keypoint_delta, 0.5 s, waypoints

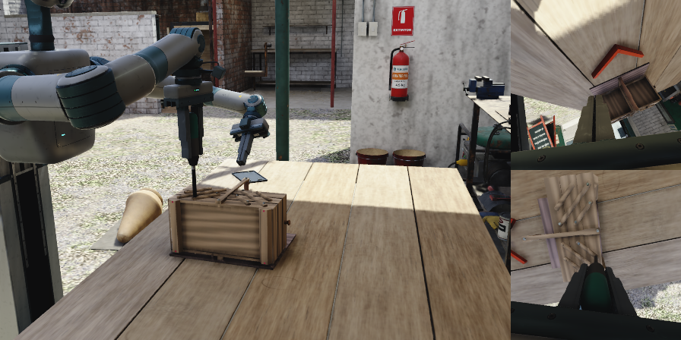R -160 291 1245, 0 100 0, -55 0 -83, 32. L -54 429 1685, -20 58 -79, 88 -25 -41, 2. Base. Camera 1329, 0 26 96, 100 2 0

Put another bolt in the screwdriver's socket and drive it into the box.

R500503500495501492506501508 L509520375489407464494398455 B500500500
